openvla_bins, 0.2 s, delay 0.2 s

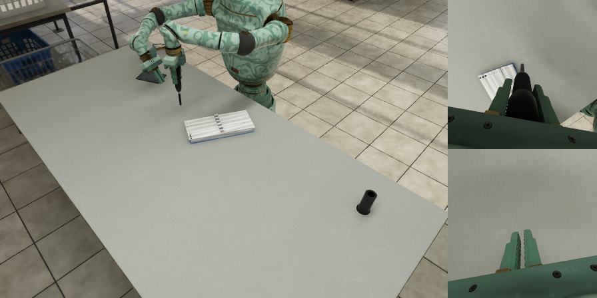R -325 -357 1630, 48 80 36, -52 59 -62, 8. L -205 -309 1368, 1 72 70, 30 -67 68, 34. Base. Camera 965, -1 -72 -70

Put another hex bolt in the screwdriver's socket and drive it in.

110 111 153 145 101 145 21 140 155 109 128 128 128 57 128 128 128
